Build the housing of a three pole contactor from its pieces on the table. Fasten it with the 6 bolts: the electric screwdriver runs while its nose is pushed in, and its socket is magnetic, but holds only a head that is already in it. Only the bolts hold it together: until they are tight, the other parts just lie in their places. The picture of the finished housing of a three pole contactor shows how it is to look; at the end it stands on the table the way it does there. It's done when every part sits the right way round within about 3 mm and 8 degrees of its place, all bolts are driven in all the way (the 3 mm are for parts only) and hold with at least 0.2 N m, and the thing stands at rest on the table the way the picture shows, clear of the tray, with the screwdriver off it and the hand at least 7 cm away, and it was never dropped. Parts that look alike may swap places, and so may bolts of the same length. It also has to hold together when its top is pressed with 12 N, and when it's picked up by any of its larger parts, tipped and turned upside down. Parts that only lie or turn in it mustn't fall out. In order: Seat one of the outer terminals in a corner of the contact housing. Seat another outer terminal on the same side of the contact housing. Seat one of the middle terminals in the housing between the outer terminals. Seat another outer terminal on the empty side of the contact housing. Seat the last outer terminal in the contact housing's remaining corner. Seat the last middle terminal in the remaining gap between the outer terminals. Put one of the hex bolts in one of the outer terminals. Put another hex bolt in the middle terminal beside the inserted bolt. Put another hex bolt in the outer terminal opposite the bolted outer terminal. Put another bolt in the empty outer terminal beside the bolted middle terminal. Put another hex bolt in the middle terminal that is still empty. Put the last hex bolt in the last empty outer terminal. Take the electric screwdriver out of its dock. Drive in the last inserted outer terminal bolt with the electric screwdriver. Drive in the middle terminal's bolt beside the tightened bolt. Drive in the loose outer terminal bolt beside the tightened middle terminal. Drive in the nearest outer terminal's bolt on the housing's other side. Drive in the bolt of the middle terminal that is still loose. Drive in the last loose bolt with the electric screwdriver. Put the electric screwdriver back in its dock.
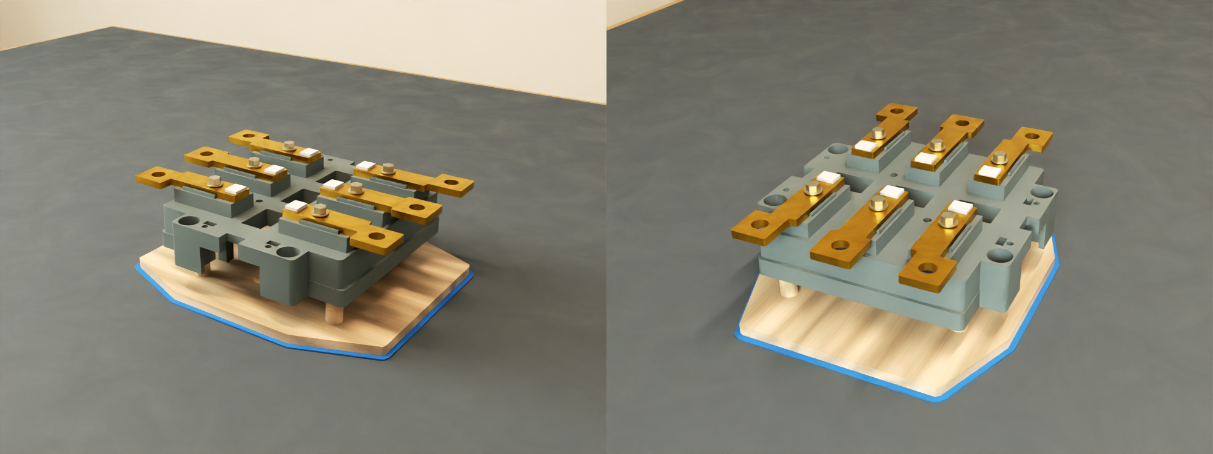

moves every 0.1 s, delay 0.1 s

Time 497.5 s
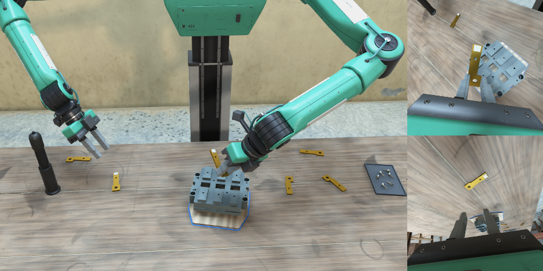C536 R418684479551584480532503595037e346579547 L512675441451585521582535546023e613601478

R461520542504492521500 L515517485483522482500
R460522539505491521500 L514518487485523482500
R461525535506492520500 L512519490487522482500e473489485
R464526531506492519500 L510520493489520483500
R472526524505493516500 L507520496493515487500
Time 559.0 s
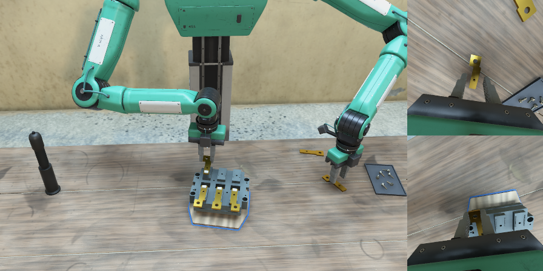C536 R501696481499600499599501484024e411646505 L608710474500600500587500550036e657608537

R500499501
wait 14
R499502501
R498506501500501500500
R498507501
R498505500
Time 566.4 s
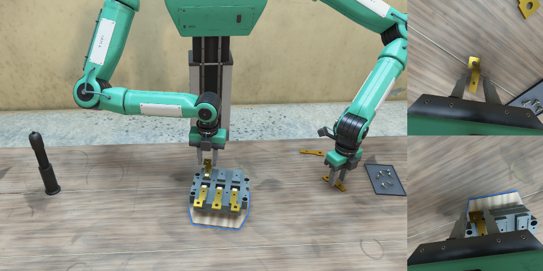C536 R501700481499600499599500484037e412647506 L608714474501600500588499547036e656610536

L499502500
hold
hold
L499499501500500500464
hold
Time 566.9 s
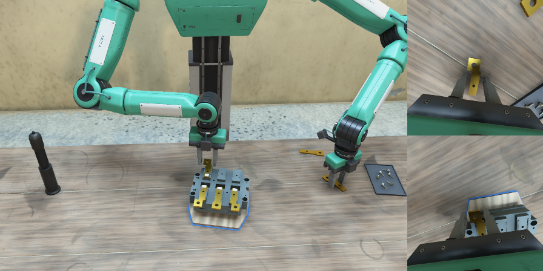C536 R501699481499600499599500484037e412647506 L608716474500600500589499546036e656611536

hold
hold
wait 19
R499496501 L499494500e501495497
R499491501 L497486499499500501500
R501481499500502495500 L491473497499498507500
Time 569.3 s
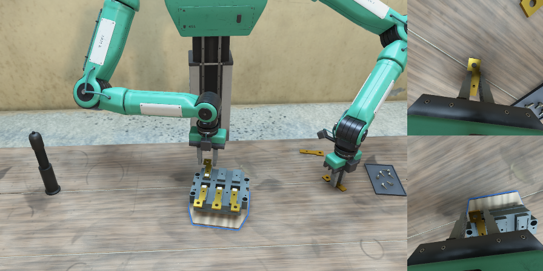C536 R501699481499600499599500484037e412646506 L608715474500600501589499546017e656610536

R503472498501504489500 L483462499500496515500
R505466496503508481500 L474455496501495522500
R508465495504511474506 L466454494501493528500
R511467494506513469500 L458457491501492532500
R513468493507513466500 L452461491502492533500
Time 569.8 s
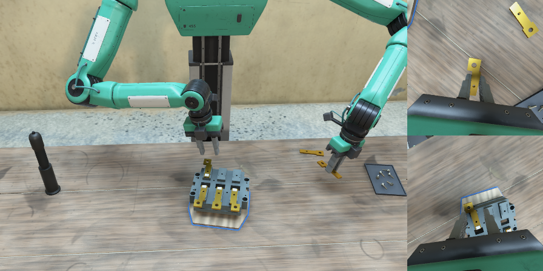C536 R504685479524597501593477473043e403645510 L598697472472596500582524553017e661601540

R516470490509512465500 L448465490503493533500
R519471486510512466500 L446469491504493533500
R522474483512511466500 L444472491505494534500
R525477483513509465500e512517523 L443475492505494534500
R527481485514508465500 L443478492505495533500
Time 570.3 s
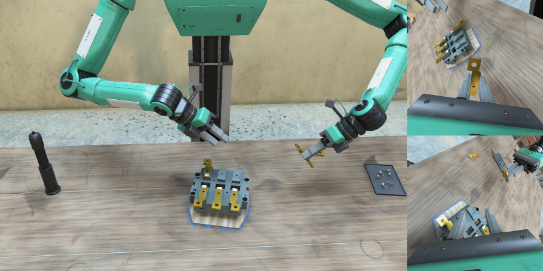C536 R513670473575566504558437448043e396647524 L572680467424564499549559564017e659607540

R529484487515507466500 L444481491506496533500
R530487489515505468500 L448484492506497532500
R530489492513503471500 L452487494506498530500
R525492496509502479500 L463489496505498523500e468535496
R517495500506501488500 L474492498503499515500
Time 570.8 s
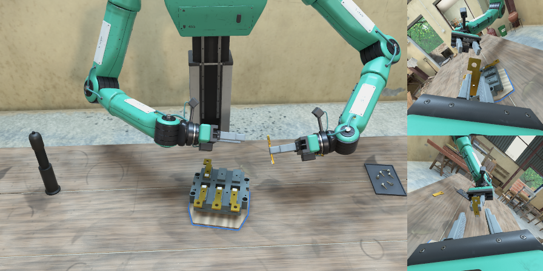C536 R528662466599512505512432427043e413659534 L544671463401513498507567574017e643631539

R509498501503500494500 L486495500502500507500
hold
L499498501500500500500
hold
hold
hold
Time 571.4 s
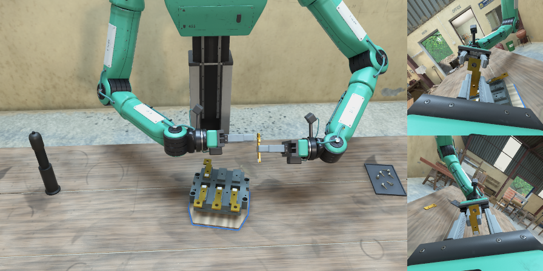C536 R533661466600500505503436424043e420661536 L537669463400499497497565576017e637637538

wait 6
R501499502
R503499502
R507500502499500500500
R511501502
R513500503
R511500503
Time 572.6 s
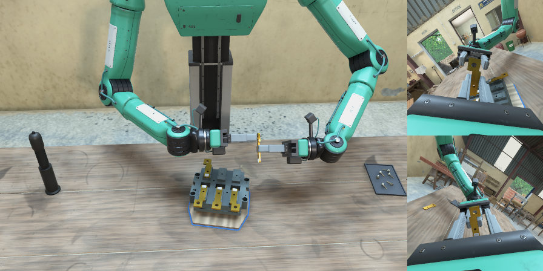C536 R536662466600500505503435424043e422662536 L537669463400499498497565576017e637637538

R507499502
hold
hold
hold
R499499500500500500460
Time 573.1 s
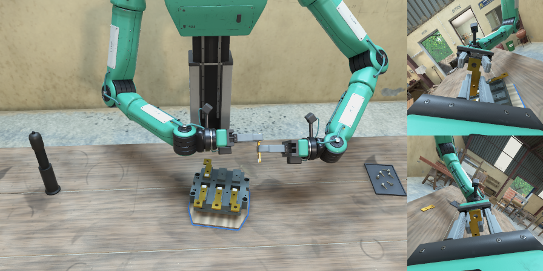C536 R540662467600500505503435424043e424662535 L537669463400499498497565576017e637637538

R499499501500500500460
R499499501500500500463
hold
L499499500
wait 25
L499499501500499500519
hold
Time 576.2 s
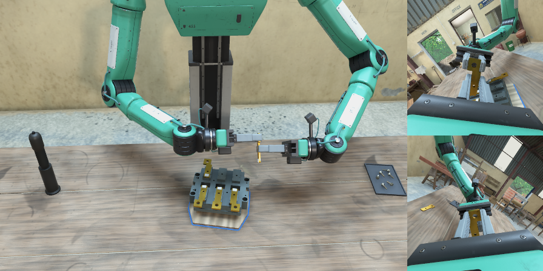C536 R540661466600500504503435424024e424662535 L537669463400499498497565576017e637637538

hold
L499499500500500500500
hold
hold
hold
